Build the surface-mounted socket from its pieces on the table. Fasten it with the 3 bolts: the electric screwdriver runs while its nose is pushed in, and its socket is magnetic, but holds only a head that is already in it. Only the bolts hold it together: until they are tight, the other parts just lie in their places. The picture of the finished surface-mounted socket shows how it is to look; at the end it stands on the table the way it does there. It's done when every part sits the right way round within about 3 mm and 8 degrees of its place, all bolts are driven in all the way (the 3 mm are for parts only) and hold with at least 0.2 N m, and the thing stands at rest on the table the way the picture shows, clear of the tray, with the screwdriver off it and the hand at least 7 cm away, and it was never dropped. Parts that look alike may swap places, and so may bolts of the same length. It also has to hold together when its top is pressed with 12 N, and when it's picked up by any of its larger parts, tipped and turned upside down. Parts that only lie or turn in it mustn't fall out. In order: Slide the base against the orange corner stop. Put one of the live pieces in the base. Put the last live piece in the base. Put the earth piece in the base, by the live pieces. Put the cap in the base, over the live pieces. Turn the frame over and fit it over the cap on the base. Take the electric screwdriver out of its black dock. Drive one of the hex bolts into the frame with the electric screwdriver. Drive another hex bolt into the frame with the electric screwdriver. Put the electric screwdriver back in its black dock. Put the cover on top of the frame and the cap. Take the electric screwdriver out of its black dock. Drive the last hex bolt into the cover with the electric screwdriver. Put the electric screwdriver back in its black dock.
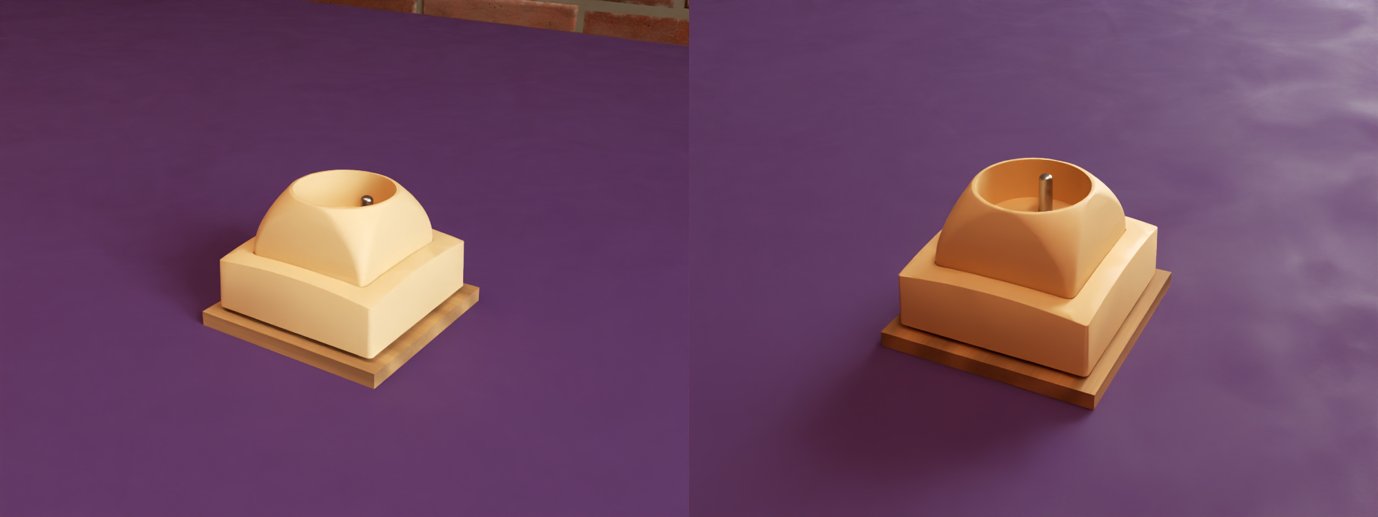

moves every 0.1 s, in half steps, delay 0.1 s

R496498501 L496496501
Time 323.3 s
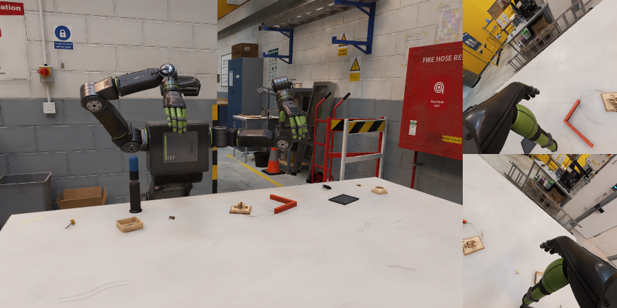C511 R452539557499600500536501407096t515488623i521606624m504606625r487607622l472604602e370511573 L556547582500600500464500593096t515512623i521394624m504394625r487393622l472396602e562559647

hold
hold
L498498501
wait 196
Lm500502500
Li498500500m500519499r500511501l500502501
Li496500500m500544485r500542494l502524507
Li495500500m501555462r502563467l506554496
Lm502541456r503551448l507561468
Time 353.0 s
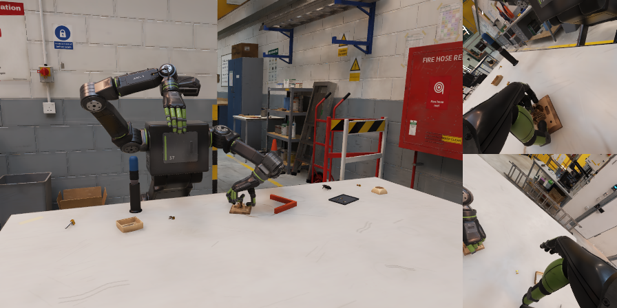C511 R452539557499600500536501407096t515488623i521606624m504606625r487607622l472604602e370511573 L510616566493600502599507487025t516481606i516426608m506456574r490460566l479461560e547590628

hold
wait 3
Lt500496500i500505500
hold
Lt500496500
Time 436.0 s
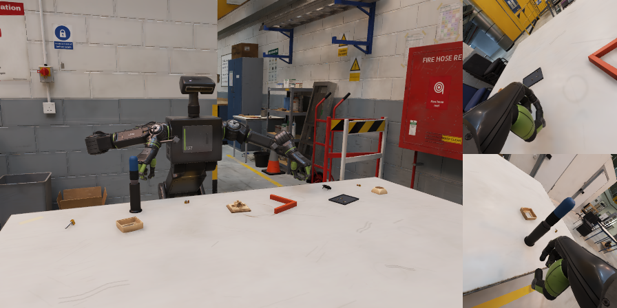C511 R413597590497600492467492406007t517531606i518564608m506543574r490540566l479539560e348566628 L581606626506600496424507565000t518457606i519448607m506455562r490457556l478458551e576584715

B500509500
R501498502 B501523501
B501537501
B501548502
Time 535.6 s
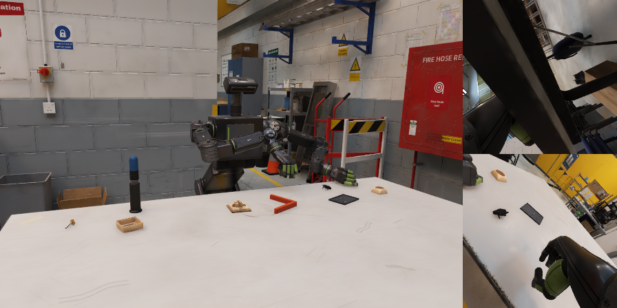C511 R566605631501600492565493425005t518532607i518562608m506543574r490540566l478539560e475573634 L658617660597526496504502600017t517476607i517431608m506456570r490458560l478460556e633585757

L493492503m500501503
L489490504r500500502l500500502
L486488503l500500502
L488488502r500499502
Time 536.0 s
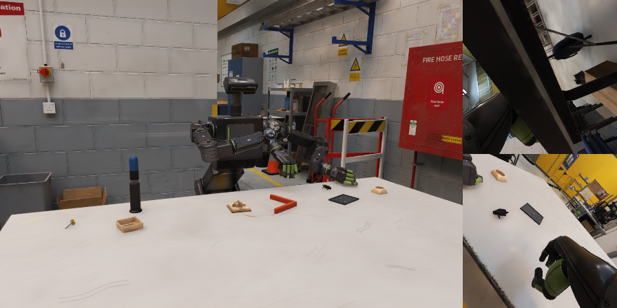C511 R566605631501600492565493425005t518532607i518562608m506543574r490540566l478539560e475573634 L657616660597526496504502600017t517476606i517431608m506457574r490461564l478460558e633585757

hold
Ll501501501
hold
hold
hold
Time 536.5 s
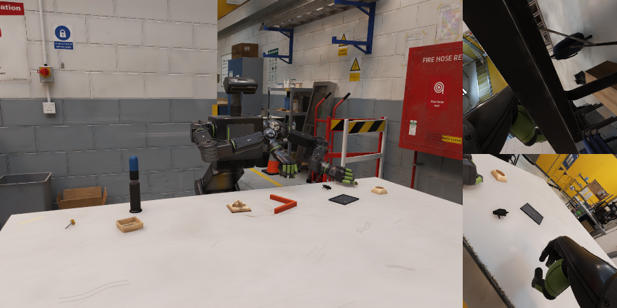C511 R566605631501600492565493425005t518532607i518562608m506543574r490540566l478539560e475573634 L656615660597526496504502600017t517476606i517431608m506457574r490460566l479461560e633585757

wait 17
R494496500 L496496500t500499500i500501500
R483494494 L489490500503502501500
R465490487 L482484498503504503500
R443486479502502499500 L472474493507508506500t500494498i501506498m500500499r500500499l500500498
R425484470503504501500 L462466491510514511500t501488496i502512495m500500497r500500497l500500497
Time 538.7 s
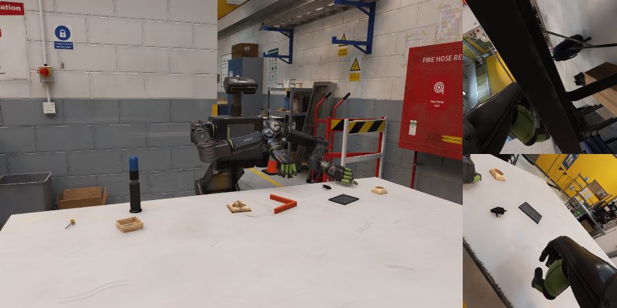C511 R561604629501600492565493425004t518532607i518562608m506543574r490540566l478539560e469573632 L654613660596527494506500600016t517475606i517432608m506457574r490460566l479461560e634584757

R413482462503504501500 L457458486514520516500t502481492i504518491
R411480461504502500500e412490494 L456456484518524519500t502483493i503515493m500500497r500500497l501500497
R409480461504502500500 L455460483518526519500t501489496i501509497m500500497r500500497
R407480462503504501500 L453464483518526519500t499509505i498490507m500500504r500500502l500500502
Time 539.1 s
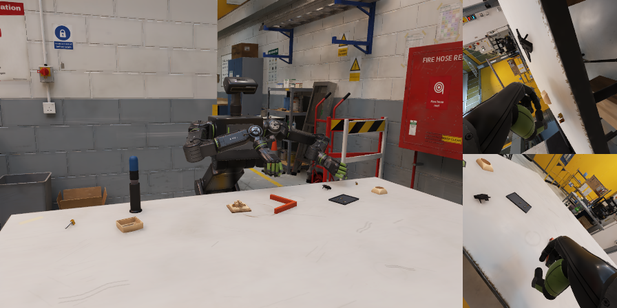C511 R543600621501600494564495423004t518532607i518562608m506543574r490540566l478539560e450572631 L644605656590540484522490597000t519459601i521447601m507457570r490460562l479461556e635578757

R407482462 L453472483518526521500t499510504i498490506r500500502l500500502
R408482464503502501500 L454482481518526521500t499510504
R410478463504504500500 L456490480518526521500i498497501r500500502l500500502
R411476461e422482525 L456494480520526520500
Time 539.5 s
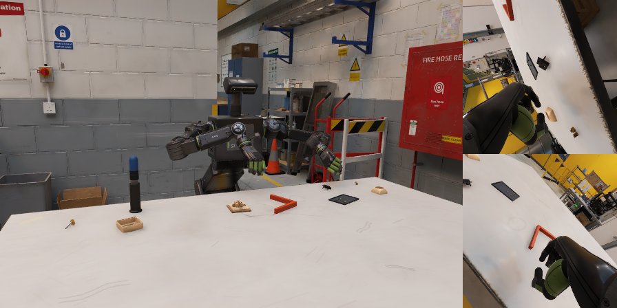C511 R523596613500600496562497421004t518532607i518562608m506543574r490540566l478539560e432571635 L634601651579555474542482589006t518468606i519437608m506457574r490460564l479461558e636576753

R409478461503504501500 L456496480520526520500
R410478463503504501500 L456496480518526521500
R410482463 L456496480518526521500
R410482465502502499500 L458494479518526521500
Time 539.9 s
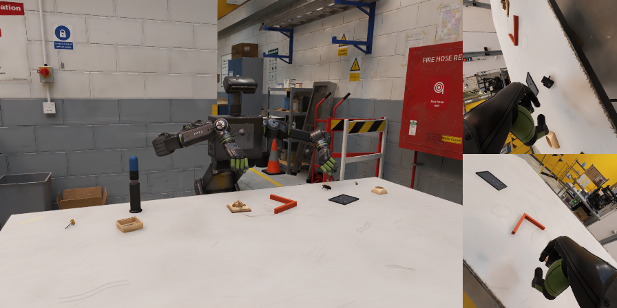C511 R504592604500600498560499420004t518532607i518562608m506543574r490540566l478539560e416568641 L625602647564570469562477575007t517469606i518437608m507457575r490460566l479461560e636577745

R413482468503504501500 L456494480518526521500
R424484473503504501500 L456494480518526521500
R444486482 L458496479520526520500
R464490490 L458498479520524520500
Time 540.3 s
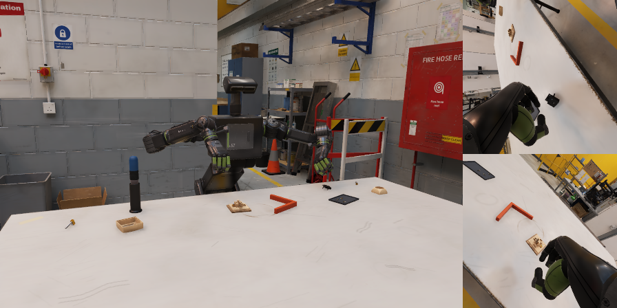C511 R486589598500600500558500419004t518532607i518562608m506543574r490540566l478539560e406566648 L615601642546584469578479558007t517469606i518437608m507457575r490460566l479461560e634579734

R483494495 L458496479518524519500
L458496479518526519500
L456496480518526521500
L456496480518526521500
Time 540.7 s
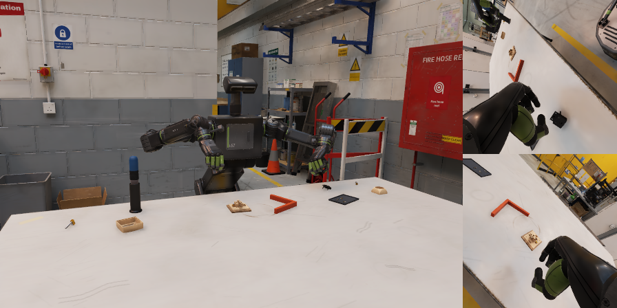C511 R483588596500600500558500419004t518532607i518562608m506543574r490540566l478539560e405566649 L605601637527593475591484539007t517469606i518437608m507457575r490460566l479461560e630580721

L458496479520526518500
L459496477520524518500
L459496477518524519500
L458496479518526519500
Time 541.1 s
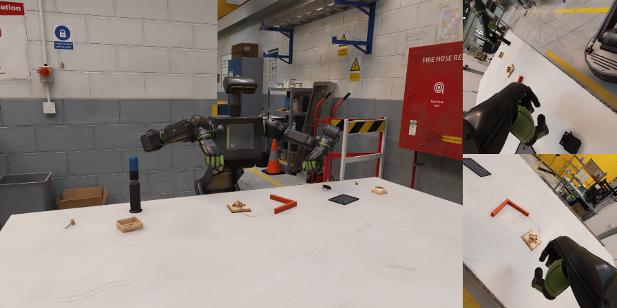C511 R483588596500600500558500419004t518532607i518562608m506543574r490540566l478539560e405566649 L595601632509599486598494520007t517469606i518437608m507457575r490460566l479461560e624580707

L458498479518524519500
L463500480517520517500
L474498486511516513500
L485498495507510506500
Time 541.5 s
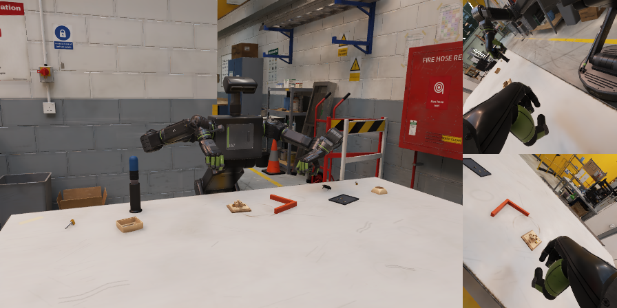C511 R483588596500600500558500419004t518532607i518562608m506543574r490540566l478539560e405566649 L586601628494600498600506503007t517469606i518437608m507457575r490460566l479461560e615578695

L496498500
hold
L501500502500500500500
L501500502
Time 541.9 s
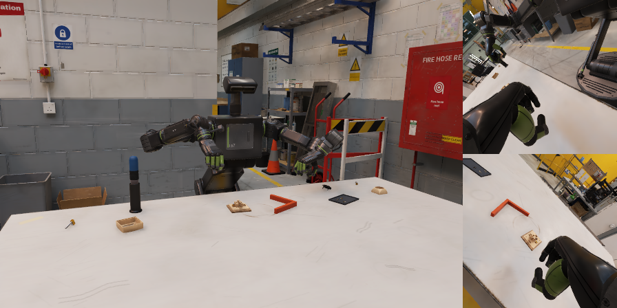C511 R483588596500600500558500419004t518532607i518562608m506543574r490540566l478539560e405566649 L585601628492600500600508500007t517469606i518437608m507457575r490460566l479461560e614577694

hold
hold
B500505500
B500515500
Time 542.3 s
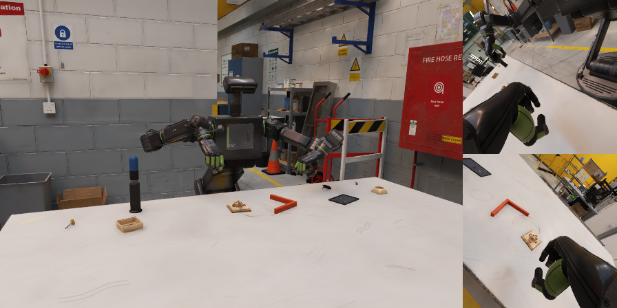C511 R483588596500600500558500419004t518532607i518562608m506543574r490540566l478539560e406566649 L585601628492600501600508500007t517469606i518437608m507457575r490460566l479461560e615578694

B499528501
R510494505500500500500 L508498505499500503500 B499539502
L508498505 B499548502
B499555501
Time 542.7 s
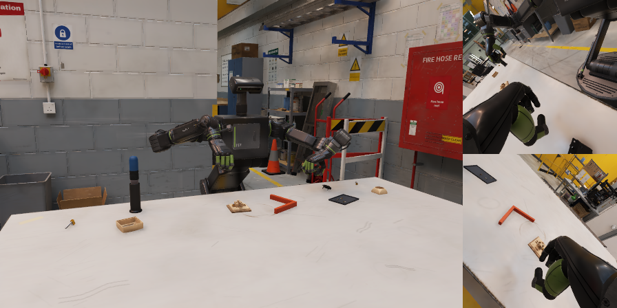C511 R499588602500600500558500419004t518532607i518562608m506543574r490540566l478539560e421566654 L600601634491600500600509500007t517469606i518437608m507457575r490460566l479461560e630578700

B499561501
B499565502
B499566502
B499564502
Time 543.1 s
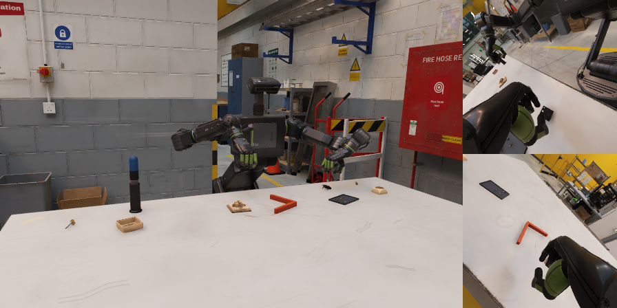C511 R525588612500600500559500419004t518532607i518562608m506543574r490540566l478539560e447566664 L627601644491600500600509500007t517469606i518437608m507457575r490460566l479461560e655578711

B499561502
R496500501 B499556502
B499548502
B499539501
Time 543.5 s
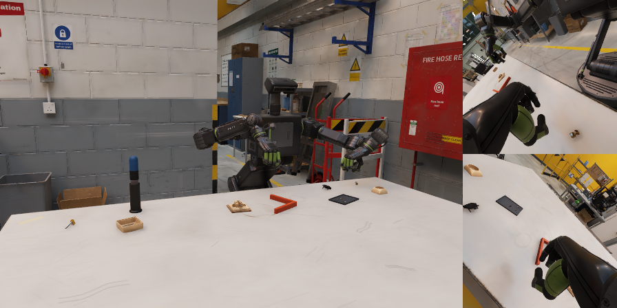C511 R549588621500600500559500419004t518532607i518562608m506543574r490540566l478539560e470566672 L650601654491600500600509501007t517469606i518437608m507457575r490460566l479461560e678578720

B499529501
B500517500
hold
hold
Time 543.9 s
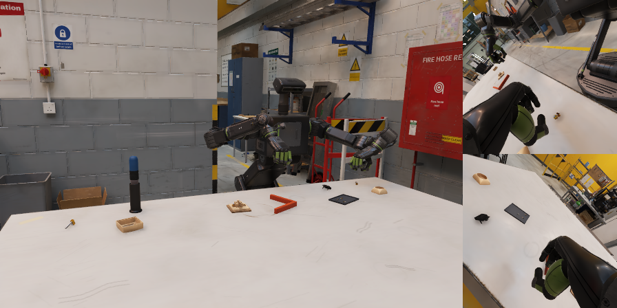C511 R557588624500600500559500419004t518532607i518562608m506543574r490540566l478539560e477566675 L658601657491600500600509501007t517469606i518437608m507457575r490460566l479461560e686578723

hold
hold
hold
hold
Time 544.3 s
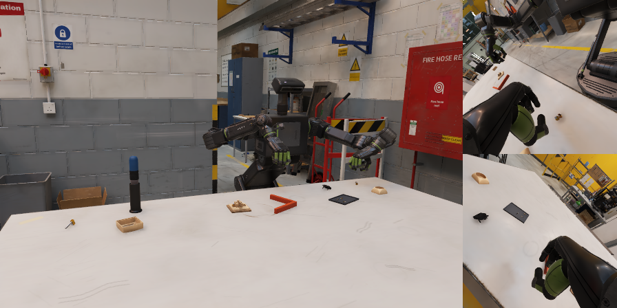C511 R556588624500600500559500419004t518532607i518562608m506543574r490540566l478539560e477566675 L657601657491600500600509501007t517469606i518437608m507457575r490460566l479461560e686578723

hold
hold
hold
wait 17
R496498506 L498512505
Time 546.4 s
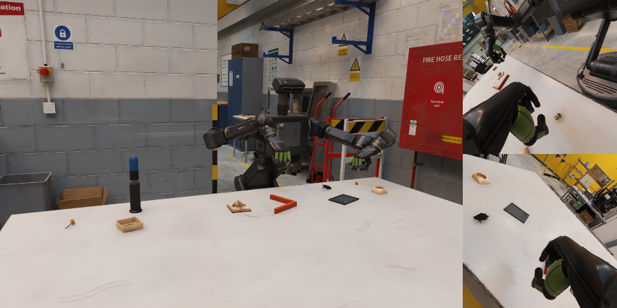C511 R556588624500600500559500419004t518532607i518562608m506543574r490540566l478539560e477566675 L657601657491600500600509501007t517469606i518437608m507457575r490460566l479461560e686578723

R490498512501502502500 L495530508
R492496512 L495544508
L496546506
L499532503
